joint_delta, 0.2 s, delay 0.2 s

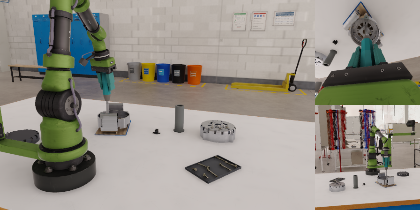R joints 2 6 18 111 -26 61 15, 382 79 189, 21 -4 -98, 19 98 0, 36. Camera -504 -452 383, 91 31 -26, 33 -94 1

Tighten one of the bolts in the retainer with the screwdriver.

R501496499506502497499464
